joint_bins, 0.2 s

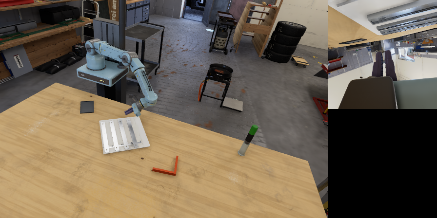R joints -72 79 -12 54 -70 101 -75, 424 483 838, 53 -68 -50, 79 62 0, 6. Torso joints 576. Base. Camera 1409 988 1691, -79 -20 -58, -32 94 12

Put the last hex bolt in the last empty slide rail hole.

128 127 128 129 128 127 129 0 128 128 139 128
